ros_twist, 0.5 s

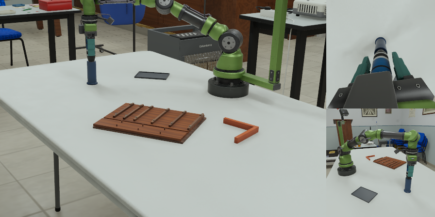R 419 -414 143, 0 0 -100, -38 -93 0, 56. Camera 1341 1396 598, -55 -76 -33, -81 58 2

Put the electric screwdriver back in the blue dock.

twist: {linear: {x: 0.000, y: 0.006, z: 0.143}, angular: {x: -0.15, y: -0.10, z: 0.00}}
gripper: {position: 0.056}
